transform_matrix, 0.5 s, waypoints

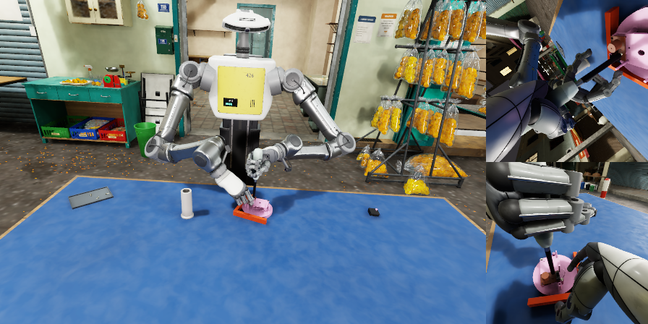R 511 41 56, -44 27 -86, 70 70 -14, 43, tips 12 10 131, 16 91 132, 7 47 80, -11 44 71. L 556 75 186, 97 -21 -11, 22 97 10, 0, tips 18 -47 133, 18 -60 134, 7 -41 80, -11 -38 75. Base. Camera 1391 39 628, -90 -1 -43, -3 100 5
right matrix: -0.563 0.703 -0.435 0.511 0.664 0.698 0.267 0.041 0.491 -0.139 -0.860 0.056; gripper: 0.043; thumb: 0.012 0.010 0.131; index: 0.016 0.091 0.132; middle: 0.007 0.047 0.080; ring: -0.011 0.044 0.071
left matrix: -0.081 0.221 0.972 0.556 0.122 0.970 -0.211 0.075 -0.989 0.102 -0.106 0.186; gripper: 0.000; thumb: 0.018 -0.047 0.133; index: 0.018 -0.060 0.134; middle: 0.007 -0.041 0.080; ring: -0.011 -0.038 0.075
base: 0.000 0.000 0.000

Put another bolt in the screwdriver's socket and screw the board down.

right matrix: -0.563 0.703 -0.435 0.511 0.664 0.698 0.267 0.041 0.491 -0.139 -0.860 0.055; thumb: 0.012 0.010 0.130; ring: -0.011 0.044 0.070
left matrix: -0.082 0.221 0.972 0.556 0.124 0.970 -0.210 0.075 -0.989 0.103 -0.107 0.179; thumb: 0.018 -0.050 0.132; index: 0.019 -0.056 0.134; middle: 0.007 -0.043 0.075; ring: -0.011 -0.041 0.068
